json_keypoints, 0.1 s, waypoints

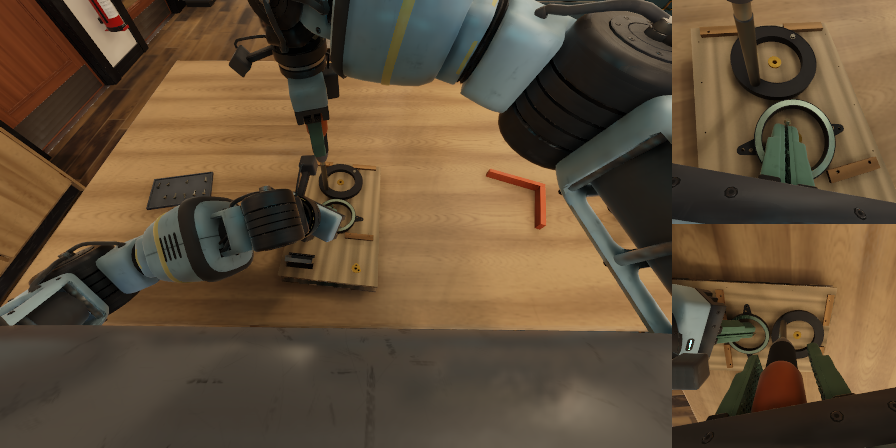R 551 39 188, 3 -9 -100, 98 17 1, 50. L 483 18 49, 57 -32 -75, -49 -87 0, 2. Base. Camera 200 1 473, 51 1 -86, 1 -100 0
{"right": {"points": [547.6, 49.5, 307.5, 516.8, 33.0, 187.6, 585.3, 45.0, 188.5]}, "left": {"points": [414.7, 57.3, 139.7, 477.8, 9.0, 49.1, 488.5, 28.0, 49.1]}, "base": [0.0, 0.0, 0.000]}

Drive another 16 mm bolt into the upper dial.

{"right": {"points": [549.3, 49.1, 306.4, 518.3, 32.7, 186.5, 586.8, 44.8, 187.3]}, "left": {"points": [417.2, 56.1, 129.6, 479.3, 9.9, 37.4, 489.0, 27.4, 37.4]}, "base": [0.0, -0.4, 0.000]}
